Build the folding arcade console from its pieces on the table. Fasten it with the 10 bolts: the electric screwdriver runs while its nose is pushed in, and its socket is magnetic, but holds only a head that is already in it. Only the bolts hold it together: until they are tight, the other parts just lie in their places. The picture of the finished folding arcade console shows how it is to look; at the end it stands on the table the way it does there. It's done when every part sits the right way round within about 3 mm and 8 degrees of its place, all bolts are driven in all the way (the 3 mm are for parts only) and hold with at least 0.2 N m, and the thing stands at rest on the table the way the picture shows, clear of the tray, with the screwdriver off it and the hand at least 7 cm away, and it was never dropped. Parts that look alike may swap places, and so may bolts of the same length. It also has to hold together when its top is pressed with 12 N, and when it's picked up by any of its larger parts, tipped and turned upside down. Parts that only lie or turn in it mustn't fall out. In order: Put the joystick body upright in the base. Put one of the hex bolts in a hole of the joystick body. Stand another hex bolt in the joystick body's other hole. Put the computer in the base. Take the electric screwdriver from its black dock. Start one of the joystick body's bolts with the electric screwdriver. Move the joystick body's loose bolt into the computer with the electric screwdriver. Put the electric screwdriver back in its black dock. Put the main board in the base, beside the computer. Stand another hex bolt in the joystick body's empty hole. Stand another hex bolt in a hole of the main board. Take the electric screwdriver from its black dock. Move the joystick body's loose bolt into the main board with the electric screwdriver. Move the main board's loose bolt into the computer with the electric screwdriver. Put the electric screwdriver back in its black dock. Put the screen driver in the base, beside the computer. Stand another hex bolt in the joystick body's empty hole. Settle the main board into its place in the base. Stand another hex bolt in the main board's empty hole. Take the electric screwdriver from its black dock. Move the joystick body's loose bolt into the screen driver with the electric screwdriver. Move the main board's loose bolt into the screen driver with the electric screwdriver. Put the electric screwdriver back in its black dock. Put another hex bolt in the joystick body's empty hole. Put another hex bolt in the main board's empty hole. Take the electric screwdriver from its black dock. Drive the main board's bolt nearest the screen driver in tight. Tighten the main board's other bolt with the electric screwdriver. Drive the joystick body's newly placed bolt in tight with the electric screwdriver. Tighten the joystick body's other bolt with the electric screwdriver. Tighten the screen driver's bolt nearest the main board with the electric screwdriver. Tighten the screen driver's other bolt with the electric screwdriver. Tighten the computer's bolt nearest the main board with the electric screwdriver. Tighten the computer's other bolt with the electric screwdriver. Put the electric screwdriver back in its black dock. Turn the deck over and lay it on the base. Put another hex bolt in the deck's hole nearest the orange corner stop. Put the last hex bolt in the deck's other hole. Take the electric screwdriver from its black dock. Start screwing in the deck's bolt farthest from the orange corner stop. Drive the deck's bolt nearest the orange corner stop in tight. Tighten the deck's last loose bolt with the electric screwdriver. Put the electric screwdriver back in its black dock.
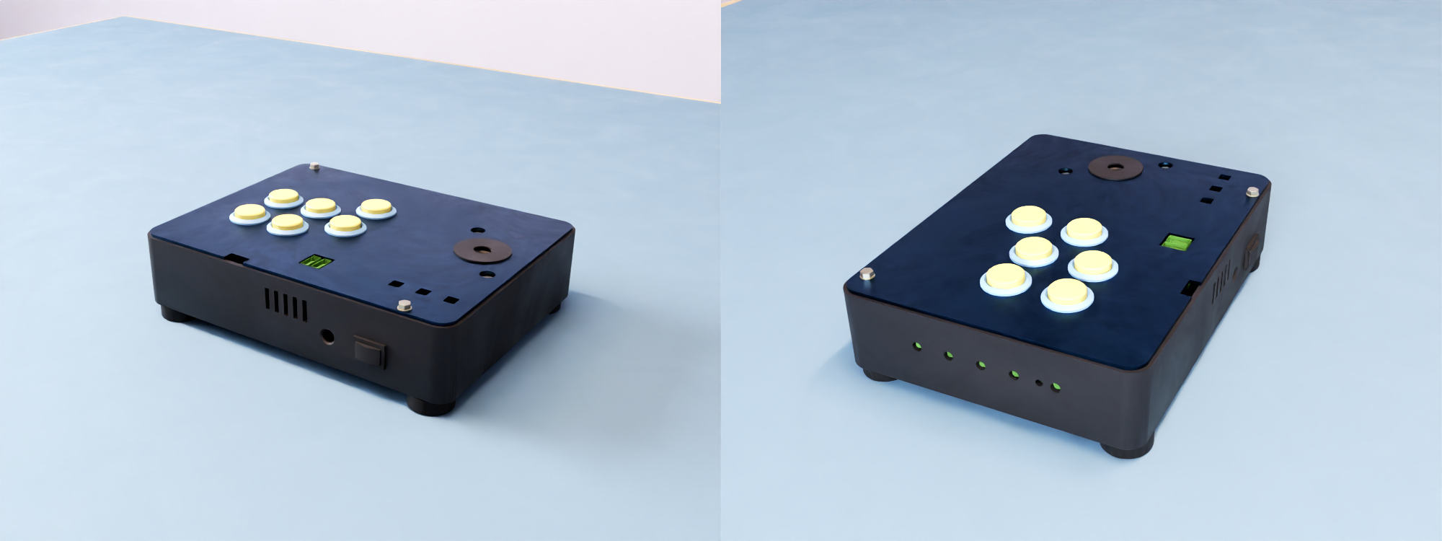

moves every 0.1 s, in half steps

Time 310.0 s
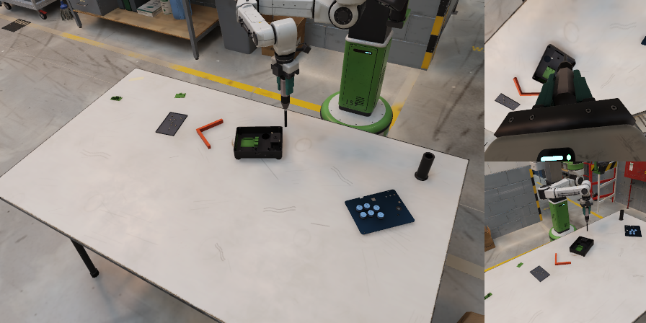C546 R521712539501600500563499422033e494660615

R427522546
R441516539
R458514528
R474514515
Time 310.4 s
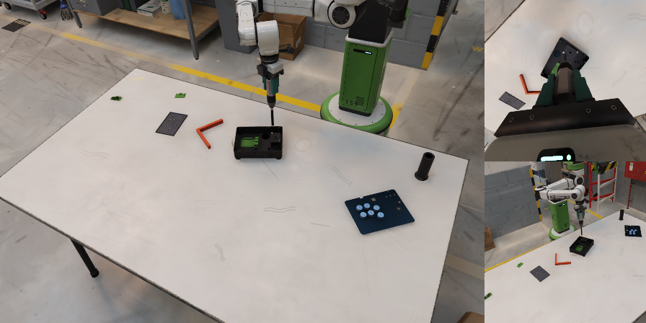C546 R510716546501600500563499422033e499664628

R487512505
R496504502
R500498500
hold
hold
